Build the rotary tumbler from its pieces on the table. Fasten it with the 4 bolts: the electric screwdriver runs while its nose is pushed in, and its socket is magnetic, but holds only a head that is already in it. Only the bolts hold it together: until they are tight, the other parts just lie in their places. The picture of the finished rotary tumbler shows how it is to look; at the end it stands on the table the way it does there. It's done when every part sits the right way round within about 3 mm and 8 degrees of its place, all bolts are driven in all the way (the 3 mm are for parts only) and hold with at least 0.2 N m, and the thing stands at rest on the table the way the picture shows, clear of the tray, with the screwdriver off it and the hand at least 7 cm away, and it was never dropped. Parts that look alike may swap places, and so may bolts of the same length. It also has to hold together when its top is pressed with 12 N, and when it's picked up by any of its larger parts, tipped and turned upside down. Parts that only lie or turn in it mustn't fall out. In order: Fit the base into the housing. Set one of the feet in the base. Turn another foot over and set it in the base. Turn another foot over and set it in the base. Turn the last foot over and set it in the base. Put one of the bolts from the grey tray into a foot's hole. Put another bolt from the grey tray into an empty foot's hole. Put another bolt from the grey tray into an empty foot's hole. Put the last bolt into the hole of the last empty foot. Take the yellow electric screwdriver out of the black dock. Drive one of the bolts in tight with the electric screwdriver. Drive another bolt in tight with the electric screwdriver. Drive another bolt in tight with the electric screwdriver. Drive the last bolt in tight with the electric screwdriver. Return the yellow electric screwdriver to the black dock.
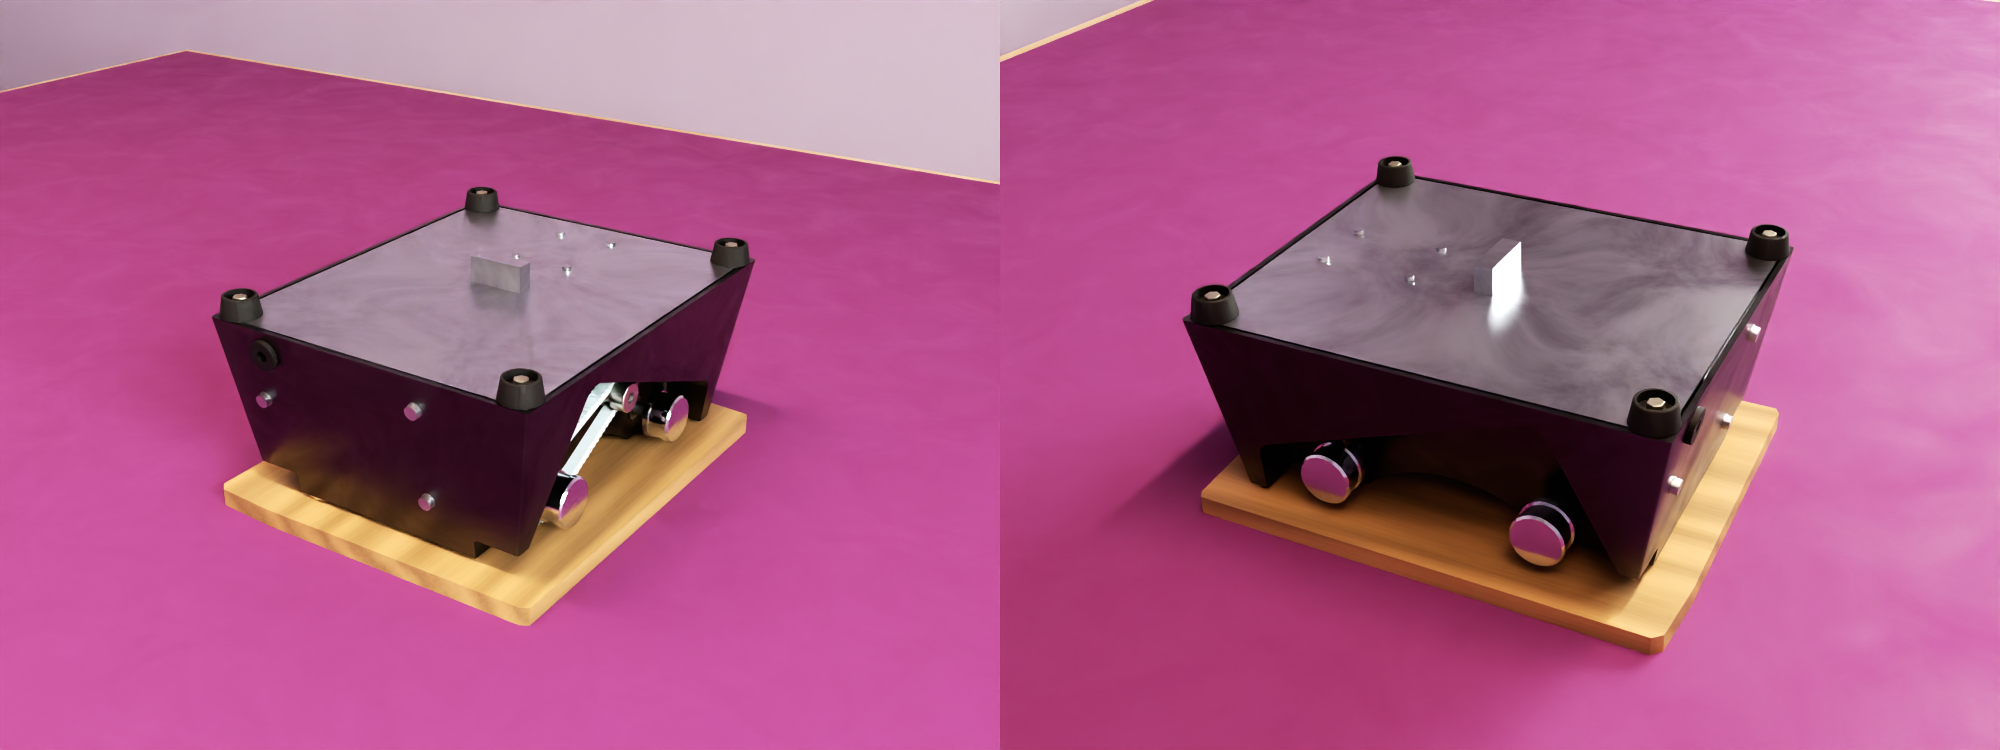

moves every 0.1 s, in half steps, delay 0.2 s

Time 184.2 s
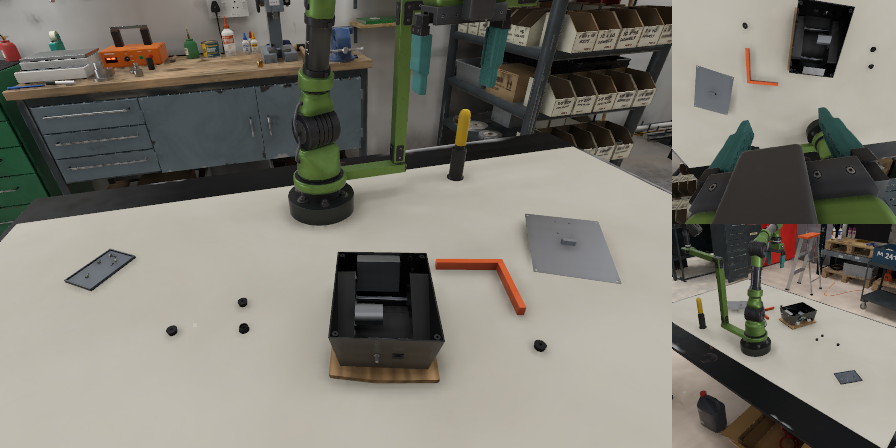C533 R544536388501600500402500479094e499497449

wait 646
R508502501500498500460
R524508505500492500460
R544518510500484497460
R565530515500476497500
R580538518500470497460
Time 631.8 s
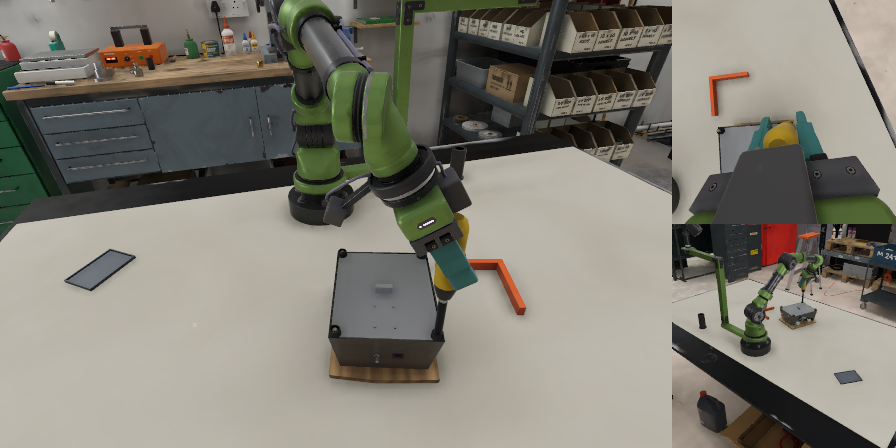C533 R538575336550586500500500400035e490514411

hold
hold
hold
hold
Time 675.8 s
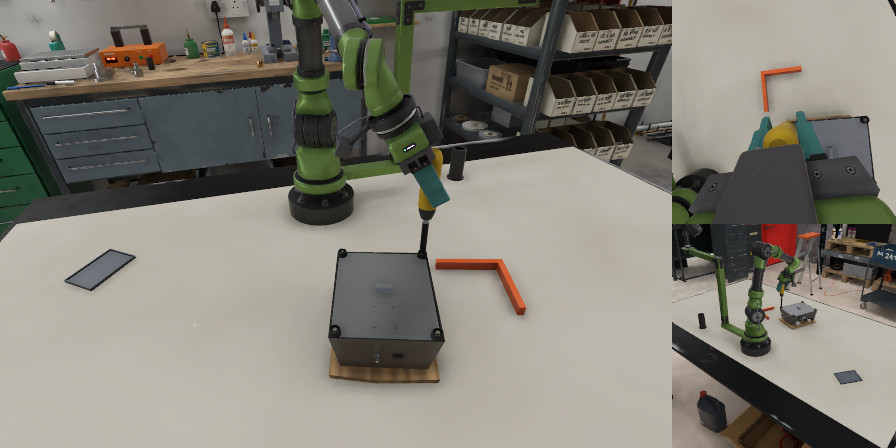C533 R541574380551586500500500400035e491496449

hold
R500508500
hold
hold
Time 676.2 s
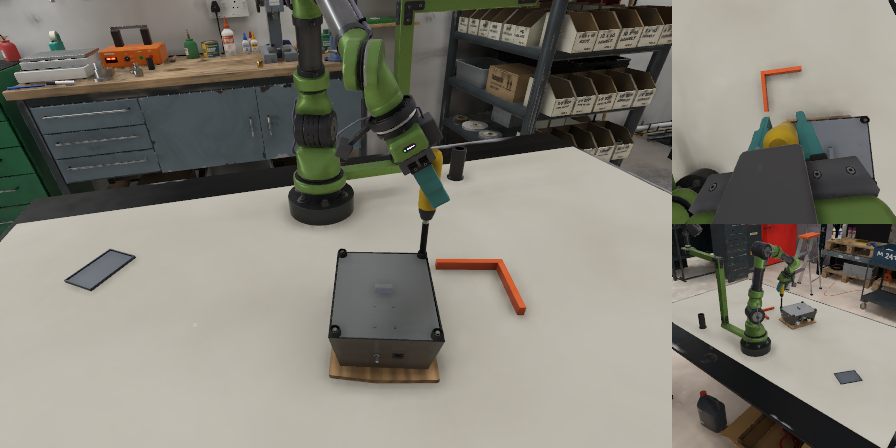C533 R541574380551586500500500400035e491496449

hold
R498508501
hold
R500508500
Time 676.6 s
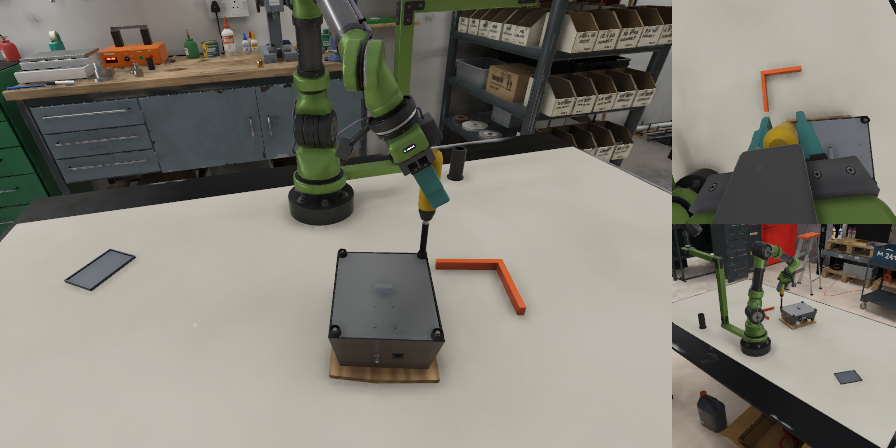C533 R541575380551586500500500400035e491496449

hold
hold
hold
hold
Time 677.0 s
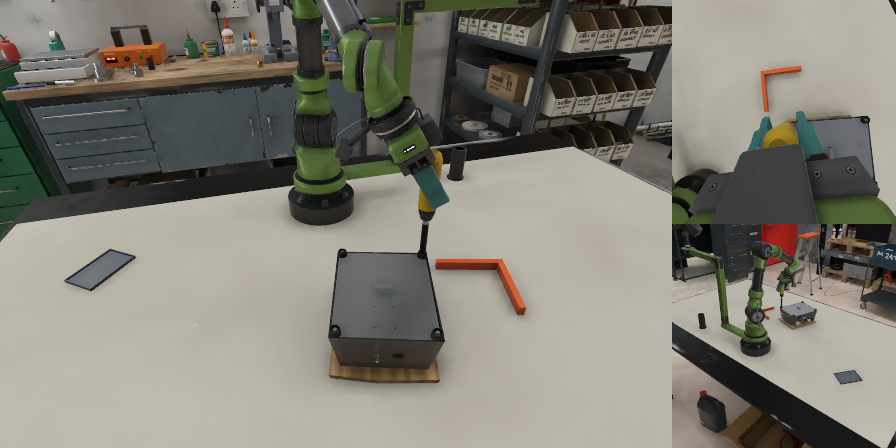C533 R541575380551586500500500400035e491496449

hold
hold
Re511500502
hold
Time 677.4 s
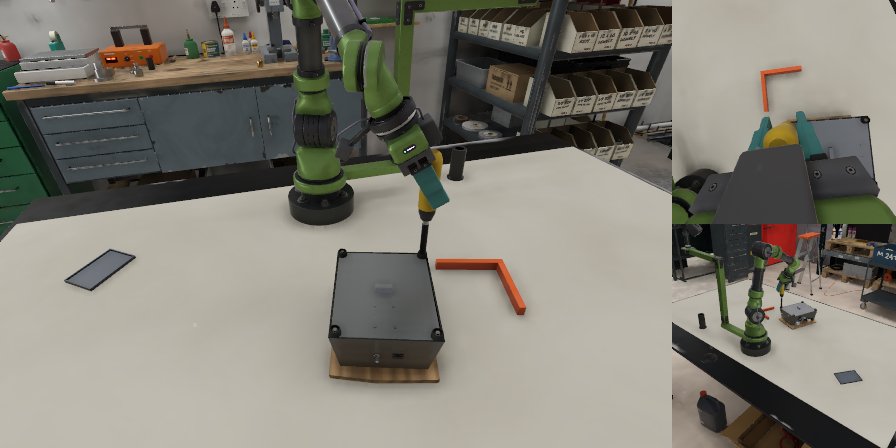C533 R541575380551586500500500400035e491496449

R501508502
hold
hold
hold
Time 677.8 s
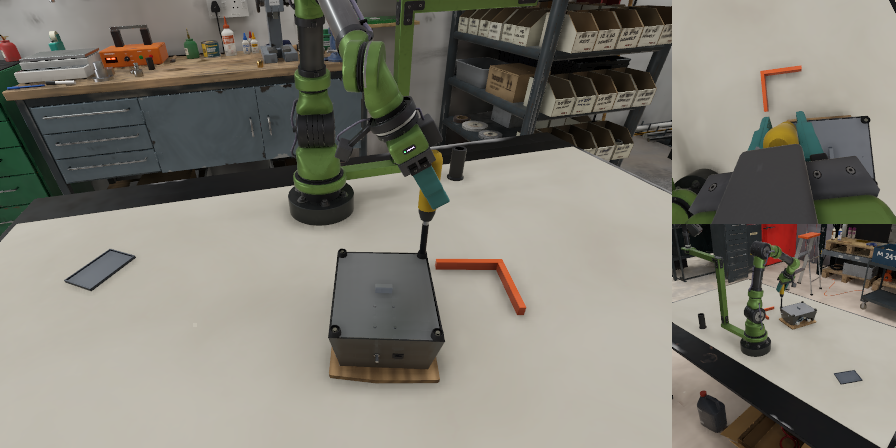C533 R541575380551586500500500400035e492496449

R500508500
hold
hold
R500508503
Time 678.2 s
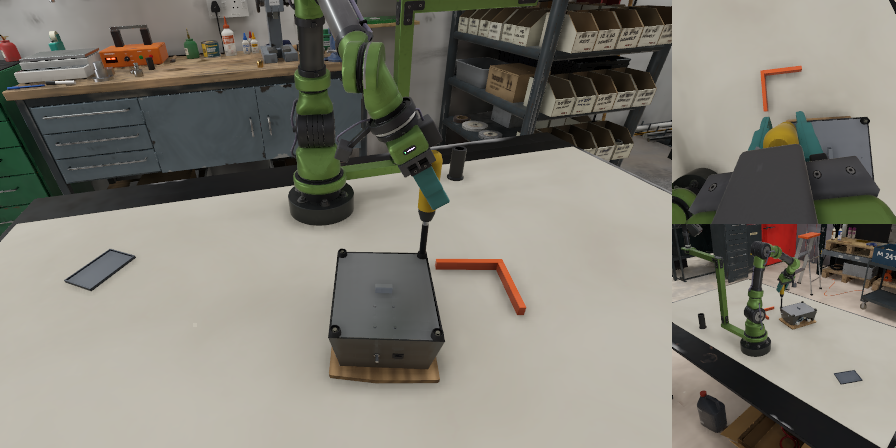C533 R541575380551586500501499400034e492496449

hold
hold
hold
hold
